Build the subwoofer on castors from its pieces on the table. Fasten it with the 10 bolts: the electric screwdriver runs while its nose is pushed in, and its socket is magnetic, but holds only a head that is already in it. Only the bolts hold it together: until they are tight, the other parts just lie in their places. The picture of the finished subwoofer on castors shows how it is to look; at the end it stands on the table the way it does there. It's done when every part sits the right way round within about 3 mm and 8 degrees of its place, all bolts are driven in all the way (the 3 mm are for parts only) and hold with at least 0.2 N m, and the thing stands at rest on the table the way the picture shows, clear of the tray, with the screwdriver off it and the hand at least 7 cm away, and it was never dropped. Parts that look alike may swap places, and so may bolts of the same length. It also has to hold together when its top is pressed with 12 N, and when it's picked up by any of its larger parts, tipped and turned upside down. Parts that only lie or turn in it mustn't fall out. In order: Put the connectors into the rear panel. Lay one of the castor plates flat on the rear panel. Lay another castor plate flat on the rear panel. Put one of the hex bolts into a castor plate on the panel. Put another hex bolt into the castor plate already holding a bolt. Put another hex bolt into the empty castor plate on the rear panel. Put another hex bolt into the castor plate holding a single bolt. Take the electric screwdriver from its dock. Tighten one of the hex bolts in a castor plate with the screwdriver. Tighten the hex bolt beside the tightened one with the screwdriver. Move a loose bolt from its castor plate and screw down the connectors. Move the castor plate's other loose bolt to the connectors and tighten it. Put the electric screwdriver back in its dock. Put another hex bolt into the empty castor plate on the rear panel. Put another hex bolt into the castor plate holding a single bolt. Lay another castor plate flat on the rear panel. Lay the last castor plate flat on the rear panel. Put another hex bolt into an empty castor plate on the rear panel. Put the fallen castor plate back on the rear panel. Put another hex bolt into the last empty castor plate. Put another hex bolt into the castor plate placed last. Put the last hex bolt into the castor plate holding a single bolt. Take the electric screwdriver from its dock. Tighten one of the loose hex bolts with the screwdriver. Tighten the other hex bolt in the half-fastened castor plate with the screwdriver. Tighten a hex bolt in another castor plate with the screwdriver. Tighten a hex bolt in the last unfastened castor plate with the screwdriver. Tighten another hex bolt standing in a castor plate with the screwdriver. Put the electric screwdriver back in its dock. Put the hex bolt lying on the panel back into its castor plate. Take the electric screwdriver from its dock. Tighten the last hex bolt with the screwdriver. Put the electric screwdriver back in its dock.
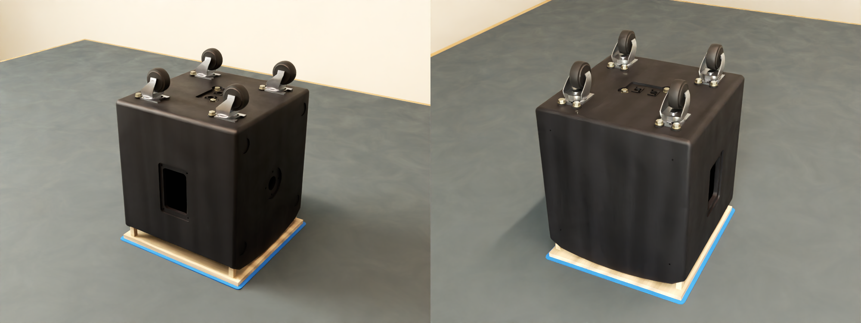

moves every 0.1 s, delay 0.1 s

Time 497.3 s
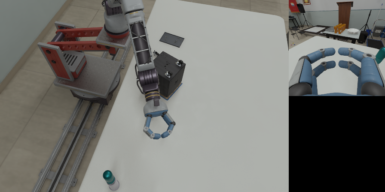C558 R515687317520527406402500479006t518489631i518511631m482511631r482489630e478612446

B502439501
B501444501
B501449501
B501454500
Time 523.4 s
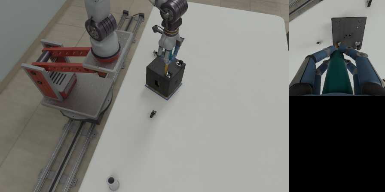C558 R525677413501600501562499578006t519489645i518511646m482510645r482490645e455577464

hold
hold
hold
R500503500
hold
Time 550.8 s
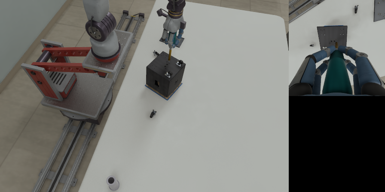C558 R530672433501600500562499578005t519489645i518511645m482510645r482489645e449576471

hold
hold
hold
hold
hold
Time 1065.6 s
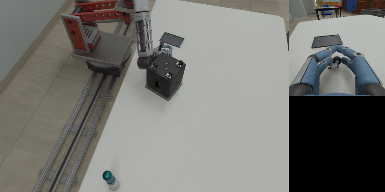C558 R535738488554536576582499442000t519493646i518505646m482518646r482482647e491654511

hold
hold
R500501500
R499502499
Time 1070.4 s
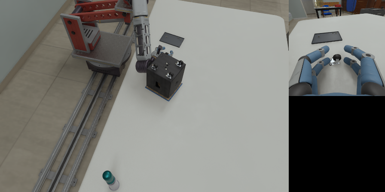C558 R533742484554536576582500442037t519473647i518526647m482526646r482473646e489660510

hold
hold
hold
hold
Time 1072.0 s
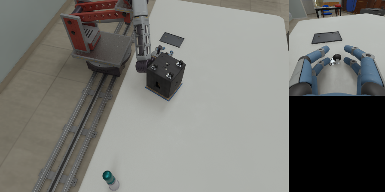C558 R533742484554536576582500442037t519473647i518526647m482526646r482473646e489660510

hold
hold
hold
hold
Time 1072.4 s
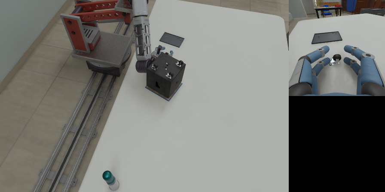C558 R533742484554536576582500442037t519473647i518526647m482526646r482473646e489660510

hold
hold
hold
hold
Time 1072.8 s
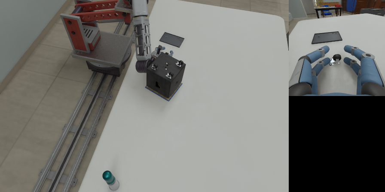C558 R533742484554536576582500442037t519473647i518526647m482526646r482473646e489660510

hold
hold
hold
hold
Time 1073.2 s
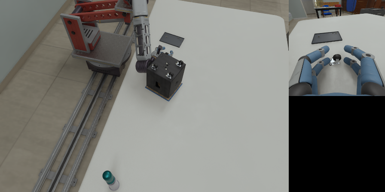C558 R533742484554536576582500442037t519473647i518526647m482526646r482473646e489660510

hold
hold
hold
hold
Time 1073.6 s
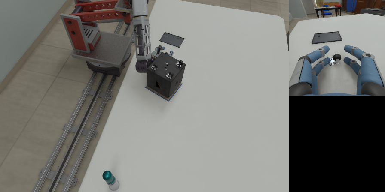C558 R533742484554536576582500442037t519473647i518526647m482526646r482473646e489660510

hold
hold
hold
hold
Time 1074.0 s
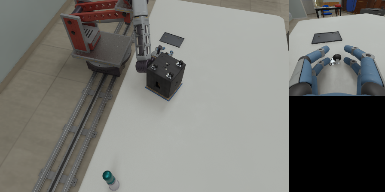C558 R533742484554536576582500442037t519473647i518526647m482526646r482473646e489660510

hold
hold
hold
hold
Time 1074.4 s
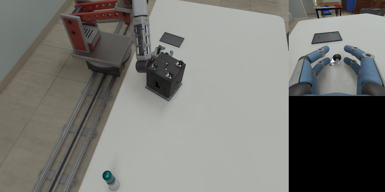C558 R533742484554536576582500442037t519473647i518526647m482526646r482473646e489660510

hold
hold
hold
hold
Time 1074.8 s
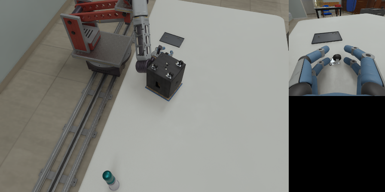C558 R533742484554536576582500442037t519473647i518526647m482526646r482473646e489660510

hold
hold
hold
hold
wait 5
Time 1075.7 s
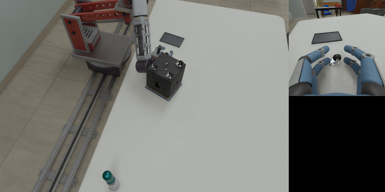C558 R533742484554536576582500442037t519473647i518526647m482526646r482473646e489660510

hold
hold
hold
hold
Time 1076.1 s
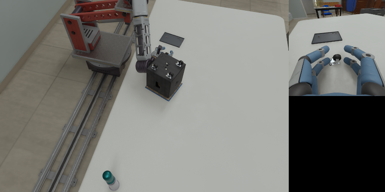C558 R533742484554536576582500442037t519473647i518526647m482526646r482473646e489660510

hold
hold
hold
hold
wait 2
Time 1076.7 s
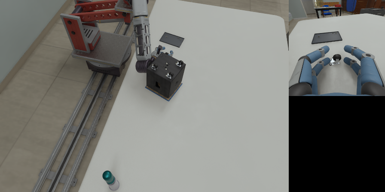C558 R533742484554536576582500442037t519473647i518526647m482526646r482473646e489660510

hold
hold
hold
hold
hold
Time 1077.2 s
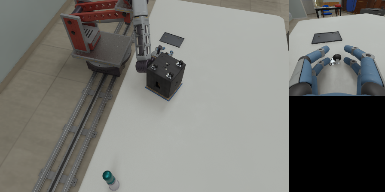C558 R533742484554536576582500442037t519473647i518526647m482526646r482473646e489660510

hold
hold
hold
hold
hold
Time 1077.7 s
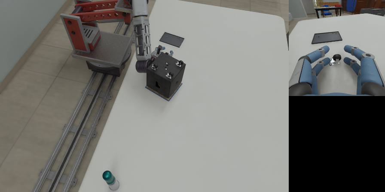C558 R533742484554536576582500442037t519473647i518526647m482526646r482473646e489660510

hold
hold
hold
hold
hold
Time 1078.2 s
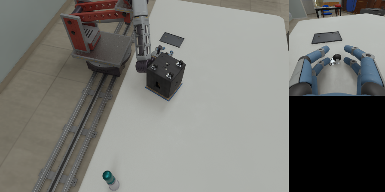C558 R533742484554536576582500442037t519473647i518526647m482526646r482473646e489660510

hold
hold
hold
hold
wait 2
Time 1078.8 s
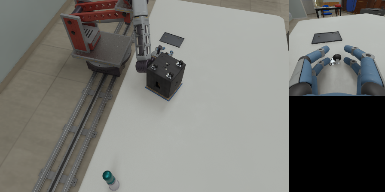C558 R533742485554536576582500442037t519473647i518526647m482526646r482473646e489660510

hold
hold
hold
hold
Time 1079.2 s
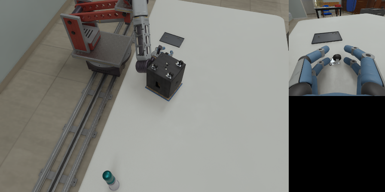C558 R533742484554536576582500442037t519473647i518526647m482526646r482473646e489660510

hold
hold
hold
hold
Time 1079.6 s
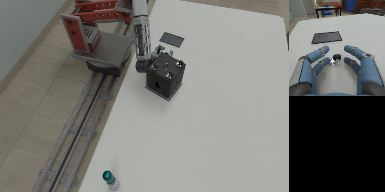C558 R533742484554536576582500442037t519473647i518526647m482526646r482473646e489660510

hold
hold
hold
hold
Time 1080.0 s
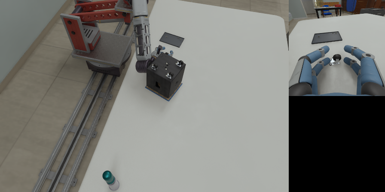C558 R533742484554536576582500442037t519473647i518526647m482526646r482473646e489660510

hold
hold
hold
hold
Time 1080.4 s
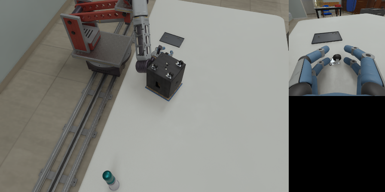C558 R533742484554536576582500442037t519473647i518526647m482526646r482473646e489660510

hold
hold
hold
hold
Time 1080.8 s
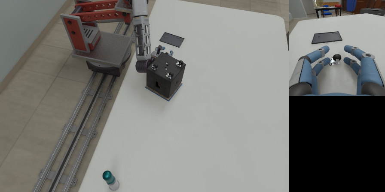C558 R533742484554536576582500442037t519473647i518526647m482526646r482473646e489660510

hold
hold
hold
hold
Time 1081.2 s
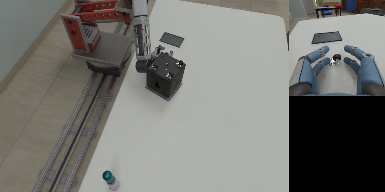C558 R533742484554536576582500442037t519473647i518526647m482526646r482473646e489660510

hold
hold
hold
hold
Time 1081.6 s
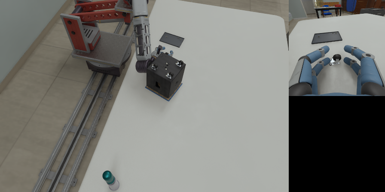C558 R533742484554536576582500442037t519473647i518526647m482526646r482473646e489660510

hold
hold
hold
hold
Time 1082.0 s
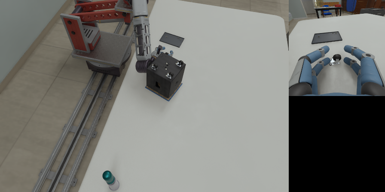C558 R533742484554536576582500442037t519473647i518526647m482526646r482473646e489660510

hold
hold
hold
hold
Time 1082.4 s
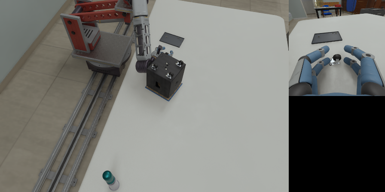C558 R533742484554536576582500442037t519473647i518526647m482526646r482473646e489660510

hold
hold
hold
hold
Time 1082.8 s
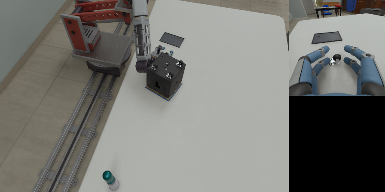C558 R533742484554536576582500442037t519473647i518526647m482526646r482473646e489660510

hold
hold
hold
hold
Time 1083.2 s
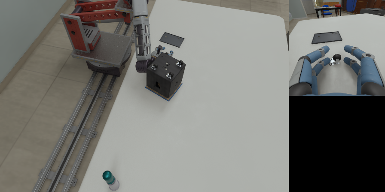C558 R533742484554536576582500442037t519473647i518526647m482526646r482473646e489660510

hold
hold
hold
hold
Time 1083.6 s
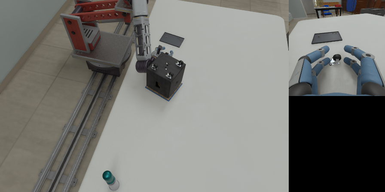C558 R533742484554536576582500442037t519473647i518526647m482526646r482473646e489660510

hold
hold
hold
hold
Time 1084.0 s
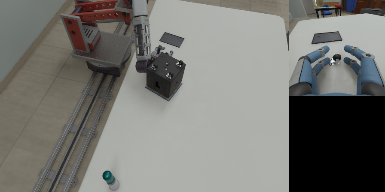C558 R533742484554536576582500442037t519473647i518526647m482526646r482473646e489660510

hold
hold
hold
hold
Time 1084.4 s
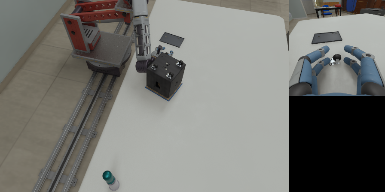C558 R533742484554536576582500442037t519473647i518526647m482526646r482473646e489660510

hold
hold
hold
hold
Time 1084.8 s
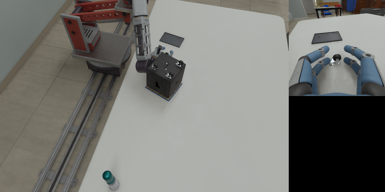C558 R533742484554536576582500442037t519473647i518526647m482526646r482473646e489660510

hold
hold
hold
hold
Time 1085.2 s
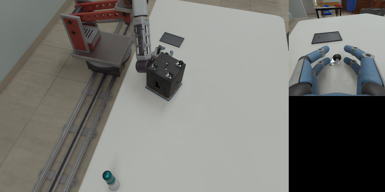C558 R533742484554536576582500442037t519473647i518526647m482526646r482473646e489660510

hold
hold
hold
hold
